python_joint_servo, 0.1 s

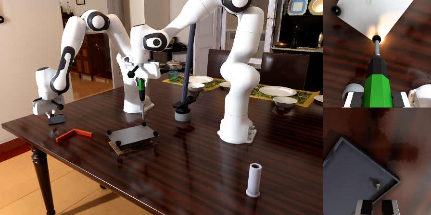R joints -16 25 -10 133 11 23 44, 518 -598 53, 0 0 -100, 98 19 0, 10. L joints 39 -10 20 137 2 52 71, 304 -45 282, 3 1 -100, 23 -97 -1, 28. Camera 1250 854 632, -73 -59 -35, -63 78 -2
right.servo_j([-0.281, 0.443, -0.174, 2.317, 0.196, 0.398, 0.762])
right.gripper.move(0.010)
left.servo_j([0.688, -0.174, 0.345, 2.395, 0.038, 0.907, 1.234])
left.gripper.move(0.028)

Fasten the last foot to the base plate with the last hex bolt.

left.servo_j([0.686, -0.159, 0.348, 2.415, 0.033, 0.873, 1.239])
left.gripper.move(0.000)
